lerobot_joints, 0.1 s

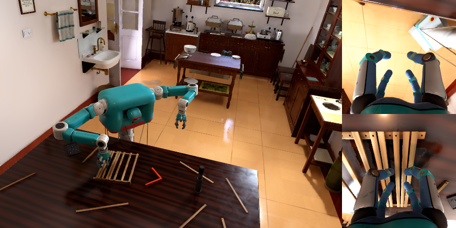R joints 33 81 -36 122 85 -87 -136, 350 -380 839, -5 4 -100, -100 -3 5, 34, tips 0 -23 123, 24 0 123, 0 24 123, -24 0 123. L joints 66 83 -56 131 -84 89 -26, 349 309 929, 0 0 -100, 0 -100 0, 49, tips 0 32 123, 31 0 123, 0 -31 123, -31 0 123. Torso joints 388. Base. Camera 1670 -973 2069, -65 58 -49, 62 78 8
{"right_j1.pos": 32.5, "right_j2.pos": 81.3, "right_j3.pos": -36.1, "right_j4.pos": 122.3, "right_j5.pos": 84.9, "right_j6.pos": -87.4, "right_j7.pos": -135.7, "right_grip.pos": 27, "right_thumb_x.pos": 0.0, "right_thumb_y.pos": -23.4, "right_thumb_z.pos": 123.2, "right_index_x.pos": 23.7, "right_index_y.pos": 0.0, "right_index_z.pos": 123.0, "right_middle_x.pos": 0.0, "right_middle_y.pos": 23.7, "right_middle_z.pos": 123.4, "right_ring_x.pos": -23.9, "right_ring_y.pos": 0.0, "right_ring_z.pos": 123.2, "left_j1.pos": 66.4, "left_j2.pos": 82.6, "left_j3.pos": -56.4, "left_j4.pos": 131.0, "left_j5.pos": -84.2, "left_j6.pos": 88.9, "left_j7.pos": -26.1, "left_grip.pos": 39, "left_thumb_x.pos": 0.0, "left_thumb_y.pos": 31.7, "left_thumb_z.pos": 123.4, "left_index_x.pos": 31.4, "left_index_y.pos": 0.0, "left_index_z.pos": 123.0, "left_middle_x.pos": 0.0, "left_middle_y.pos": -31.2, "left_middle_z.pos": 122.9, "left_ring_x.pos": -31.1, "left_ring_y.pos": 0.0, "left_ring_z.pos": 122.9, "t1.pos": 388.3, "forward.pos": 0.0, "left.pos": 0.0, "turn_left.pos": 0.0}

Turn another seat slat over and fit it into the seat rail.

{"right_j1.pos": 33.1, "right_j2.pos": 80.7, "right_j3.pos": -36.3, "right_j4.pos": 122.8, "right_j5.pos": 84.5, "right_j6.pos": -87.6, "right_j7.pos": -135.6, "right_grip.pos": 36, "right_thumb_x.pos": 0.0, "right_thumb_y.pos": -31.4, "right_thumb_z.pos": 123.2, "right_index_x.pos": 31.7, "right_index_y.pos": 0.0, "right_index_z.pos": 123.0, "right_middle_x.pos": 0.0, "right_middle_y.pos": 31.7, "right_middle_z.pos": 123.4, "right_ring_x.pos": -31.9, "right_ring_y.pos": 0.0, "right_ring_z.pos": 123.2, "left_j1.pos": 66.4, "left_j2.pos": 82.6, "left_j3.pos": -56.4, "left_j4.pos": 131.0, "left_j5.pos": -84.2, "left_j6.pos": 88.8, "left_j7.pos": -26.2, "left_grip.pos": 39, "left_thumb_x.pos": 0.0, "left_thumb_y.pos": 32.2, "left_thumb_z.pos": 123.2, "left_index_x.pos": 32.2, "left_index_y.pos": 0.0, "left_index_z.pos": 123.0, "left_middle_x.pos": 0.0, "left_middle_y.pos": -31.5, "left_middle_z.pos": 123.0, "left_ring_x.pos": -31.5, "left_ring_y.pos": 0.0, "left_ring_z.pos": 123.0, "t1.pos": 388.3, "forward.pos": 0.3, "left.pos": 0.0, "turn_left.pos": 0.0}
